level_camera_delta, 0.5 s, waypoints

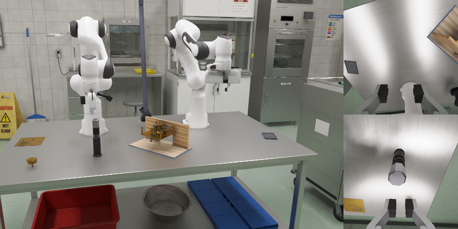R -408 415 1555, -1 100 0, 32 0 -95, 13. L 283 314 1706, 1 100 0, -100 1 -2, 38. Camera 663, 0 26 96, 100 -2 0

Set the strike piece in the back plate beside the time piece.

R333525408500551500500 L500500500
